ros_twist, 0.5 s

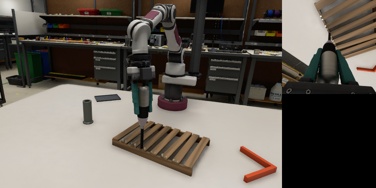R 532 -27 176, 13 13 -98, -70 72 0, 36. Camera 1126 136 428, -91 -27 -31, -29 96 3

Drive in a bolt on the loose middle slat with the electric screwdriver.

twist: {linear: {x: -0.033, y: 0.032, z: 0.007}, angular: {x: -0.23, y: -0.26, z: 0.01}}
gripper: {position: 0.026}
